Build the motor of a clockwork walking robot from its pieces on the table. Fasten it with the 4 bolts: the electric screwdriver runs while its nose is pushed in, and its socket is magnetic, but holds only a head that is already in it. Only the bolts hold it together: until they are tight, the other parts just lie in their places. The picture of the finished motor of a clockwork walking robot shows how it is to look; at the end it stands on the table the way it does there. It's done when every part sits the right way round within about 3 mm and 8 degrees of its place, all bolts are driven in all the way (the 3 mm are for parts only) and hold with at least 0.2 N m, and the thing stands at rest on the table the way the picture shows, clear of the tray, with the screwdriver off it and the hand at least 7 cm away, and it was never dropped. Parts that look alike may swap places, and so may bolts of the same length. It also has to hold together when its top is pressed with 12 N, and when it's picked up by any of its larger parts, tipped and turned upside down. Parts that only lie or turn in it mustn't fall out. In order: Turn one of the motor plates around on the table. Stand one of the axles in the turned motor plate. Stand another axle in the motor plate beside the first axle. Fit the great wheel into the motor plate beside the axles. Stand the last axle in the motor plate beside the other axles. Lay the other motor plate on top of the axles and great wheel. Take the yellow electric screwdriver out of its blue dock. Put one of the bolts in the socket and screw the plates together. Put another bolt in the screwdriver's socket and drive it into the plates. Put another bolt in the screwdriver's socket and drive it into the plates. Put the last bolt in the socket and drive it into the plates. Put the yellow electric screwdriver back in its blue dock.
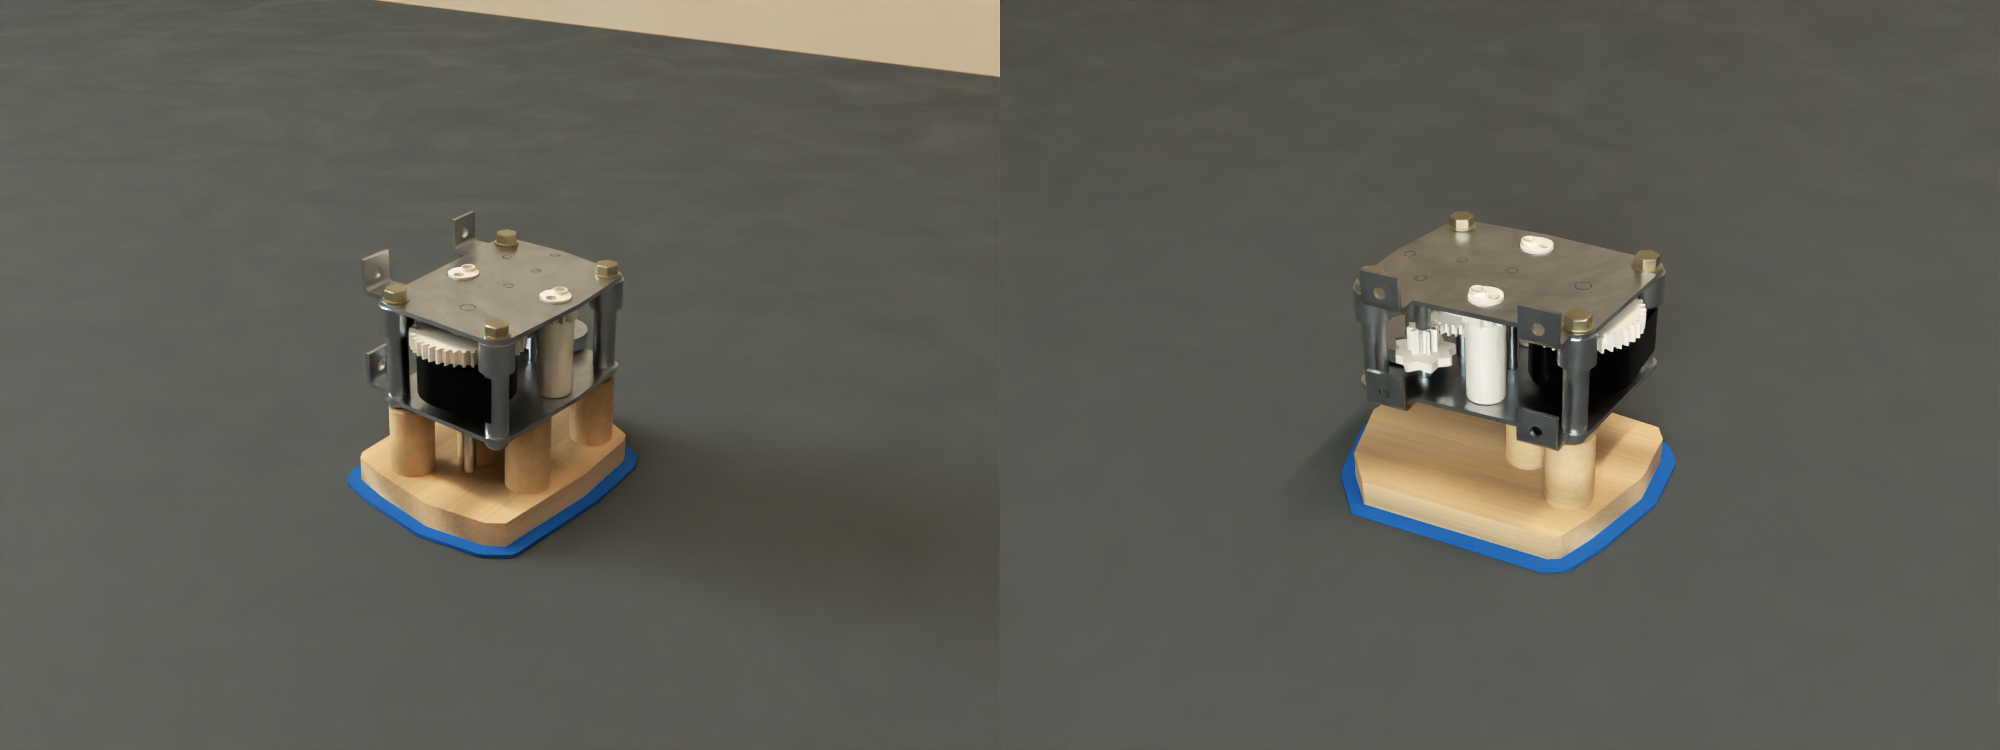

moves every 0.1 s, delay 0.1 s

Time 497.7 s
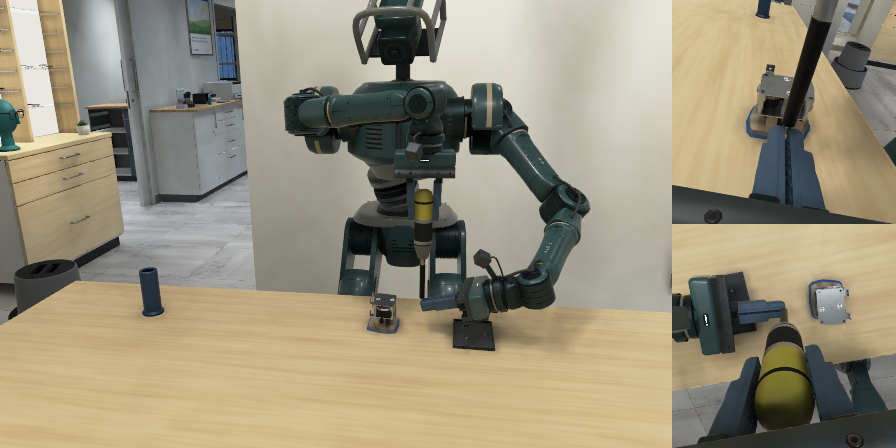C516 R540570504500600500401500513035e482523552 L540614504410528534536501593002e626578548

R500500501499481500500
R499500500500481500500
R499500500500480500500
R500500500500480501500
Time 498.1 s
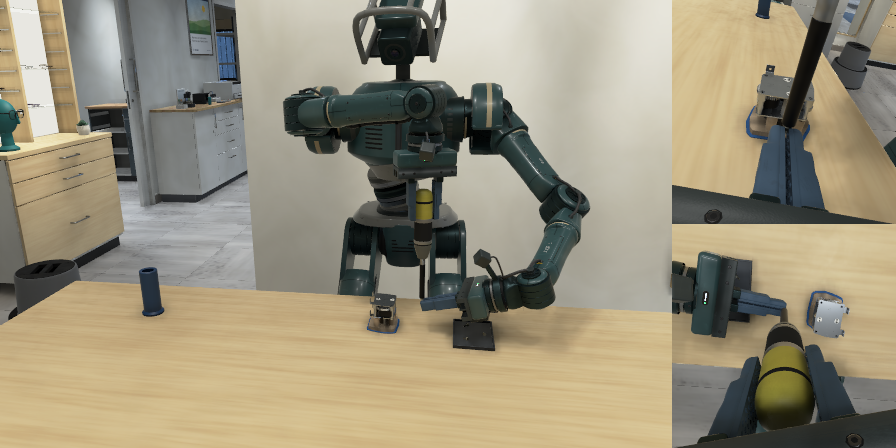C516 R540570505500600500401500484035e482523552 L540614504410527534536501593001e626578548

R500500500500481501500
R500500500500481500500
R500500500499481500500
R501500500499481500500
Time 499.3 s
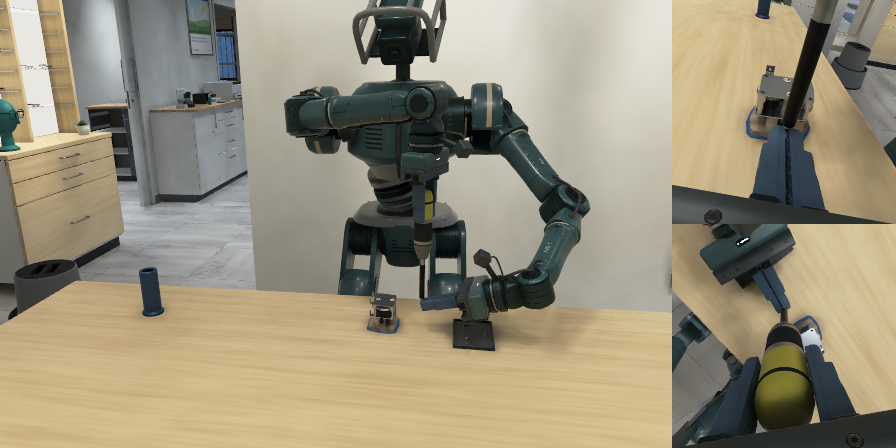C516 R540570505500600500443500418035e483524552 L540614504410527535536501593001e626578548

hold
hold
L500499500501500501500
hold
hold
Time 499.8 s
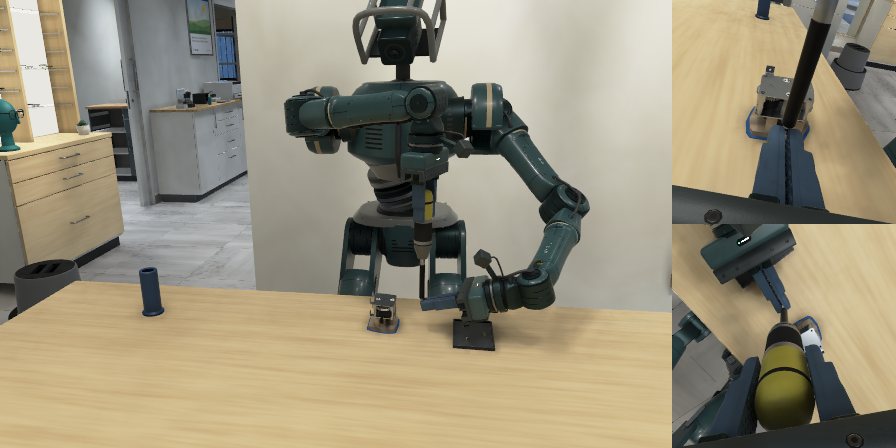C516 R540570505500600500443500418035e483524552 L540614504410527535536501593002e625579548

R500499500499498500500
R500500499499493500500
R500500499500492500500
R501500500500495500500
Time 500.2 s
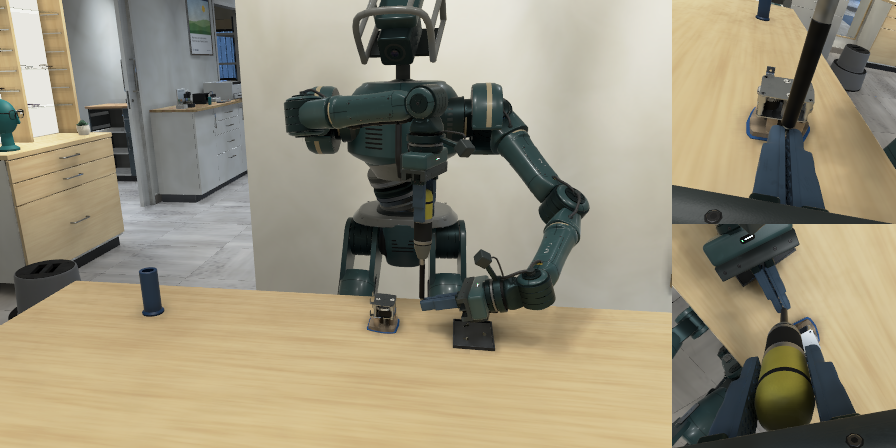C516 R540570505500600500449500414035e482524552 L540614504410527535536501593001e625579548

R501500500499501500500
R500499500499507500500
R499500500499511500500
R499500500499513500500
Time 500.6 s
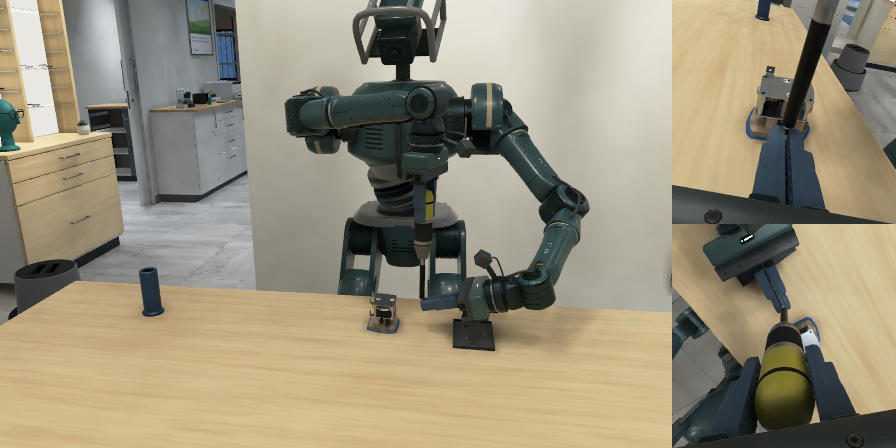C516 R540570505500600500445500417035e483524552 L540614504410527535536501593002e625579548

R499500500500510500500
hold
R500500500500498500500
R500500500499493500500
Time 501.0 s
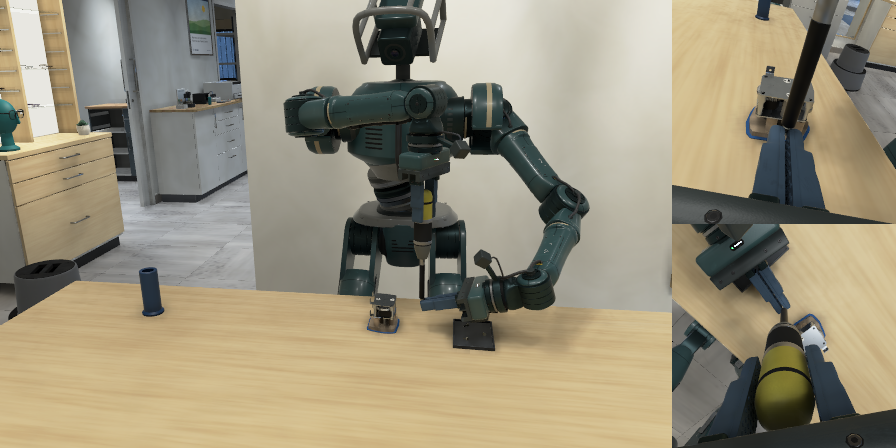C516 R540570505500600500436500423035e482524552 L540614504410527535536501593002e625579548

R500500500499492500500
hold
hold
hold
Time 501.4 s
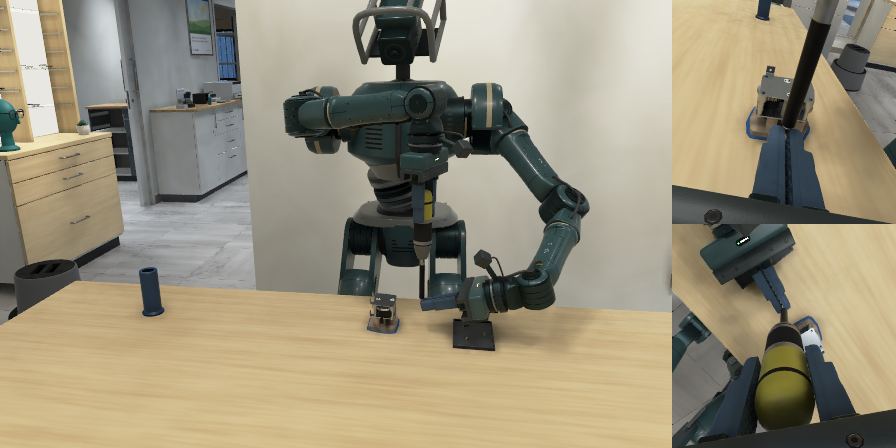C516 R540570505501600500443500418035e482524552 L540614504410527535536500593002e625579548

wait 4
L500500501500500500514
L500500501500500500506
R501499500
R501497500500499500500
R500496500 L500500500
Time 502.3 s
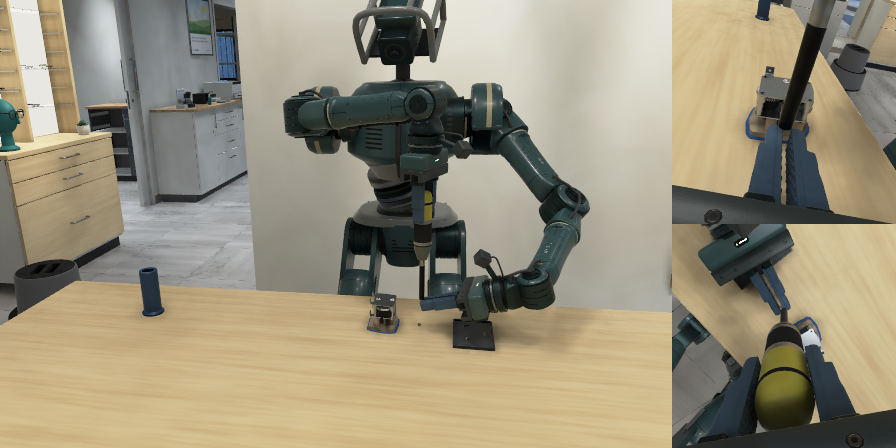C516 R540571505500600499442500418035e482524552 L540614504410527535536501593006e626579548

R500494501
R499492502
R495492505
R489494510
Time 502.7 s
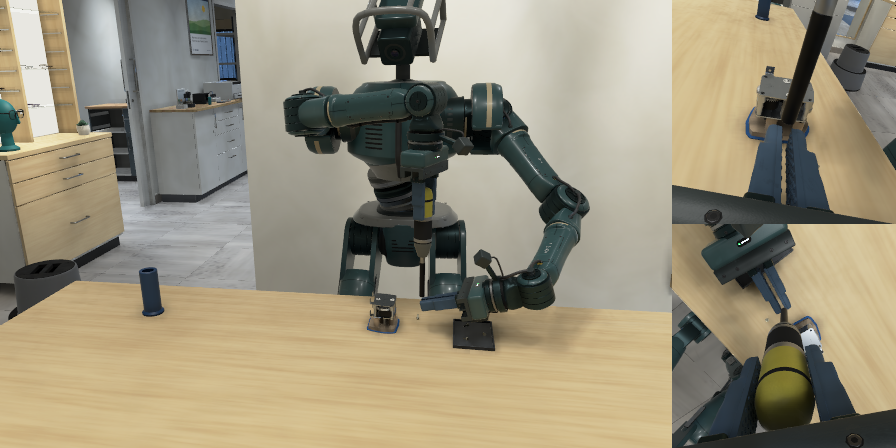C516 R540568505500600500443500418035e481523552 L540614504410527535536500593006e625579548

R482497516 L497498501499500499500
R477499520 L493496503499500498497
R477500521 L486492505498500496500
R480501518 L481489506497500494500
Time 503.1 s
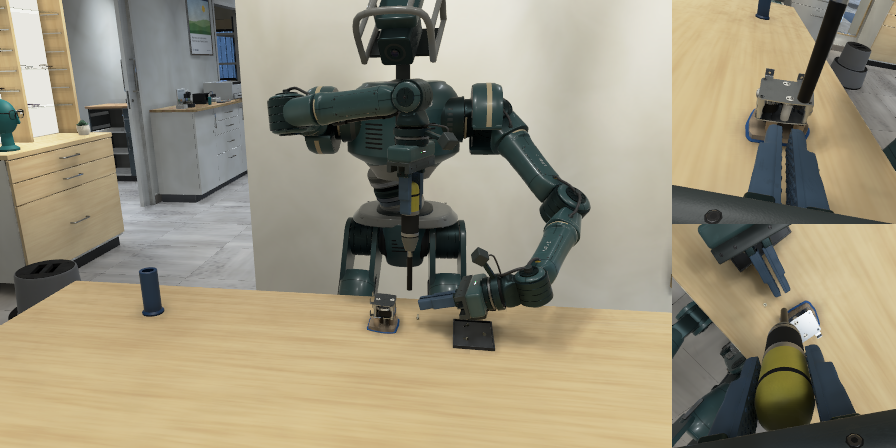C516 R532568512500600499443499418035e468523554 L538613505411529534536501593000e626578547

R488504512 L478488507497500493500
R495505505 L478489508497500493500
R499505501 L480493507498500495500
R500503500 L483498506499500497500
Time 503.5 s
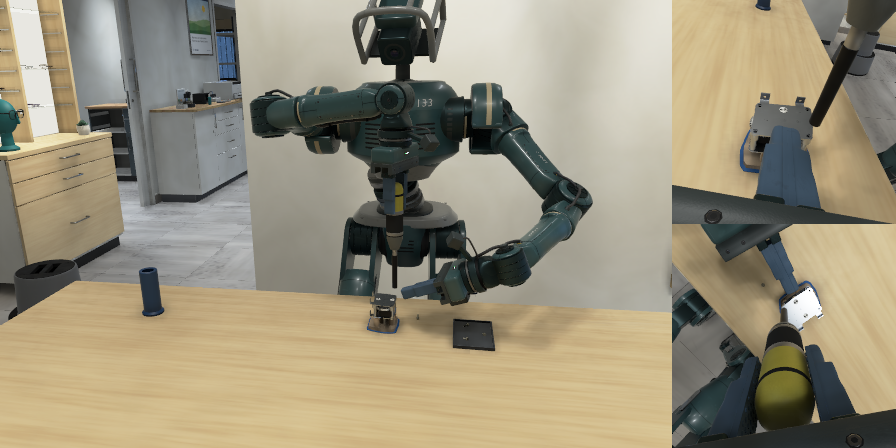C516 R527570516501600500443500418035e464524555 L529608508414539533536502593000e625575545

L486503506500500498500e495499495
Re501496501 L488505505
L490506504
L491506504
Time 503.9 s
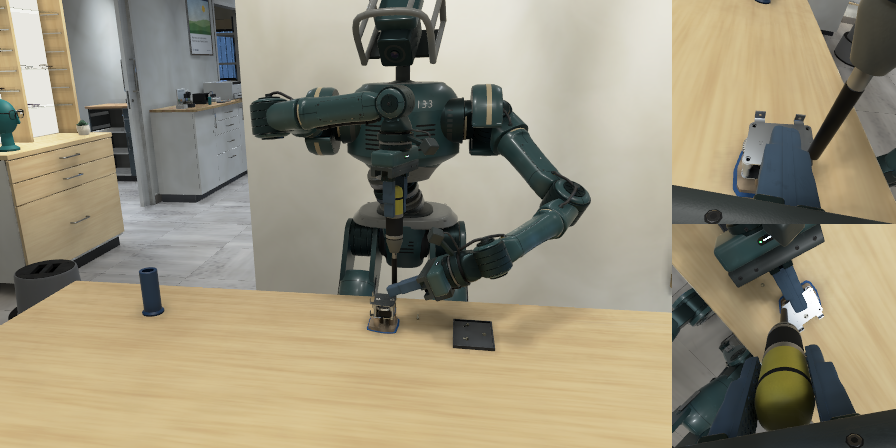C516 R527571516500600500443500418035e464524555 L523609510415541533536501593000e623575543

L493506503
L496505502
hold
L501502500
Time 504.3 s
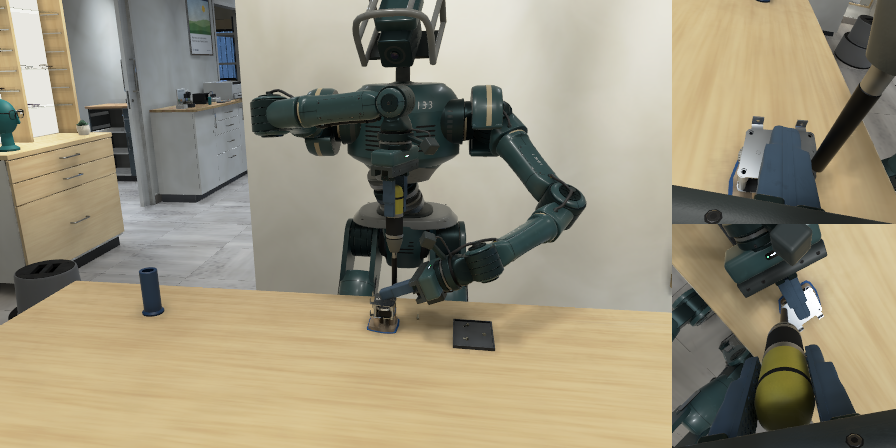C516 R527570516500600500443500418035e464524555 L520611511415541533536501593000e622576544

hold
hold
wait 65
R500501500
R500503500
